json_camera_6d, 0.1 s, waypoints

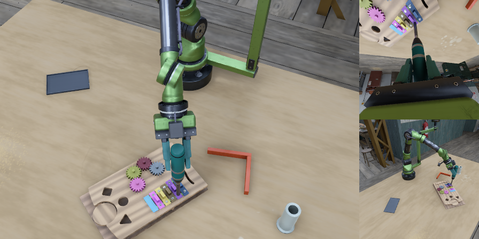R -5 106 940, 7 96 27, 99 -9 8, 37. Camera 993, 0 -63 -78
{"arm": {"position": [-0.005, 0.106, 0.940], "rotation": [-0.104, -0.267, 0.958, 0.992, -0.095, 0.082], "gripper": 0.037}}

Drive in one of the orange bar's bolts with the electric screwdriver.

{"arm": {"position": [-0.004, 0.106, 0.940], "rotation": [0.065, -0.270, 0.961, 0.997, 0.068, -0.048], "gripper": 0.000}}
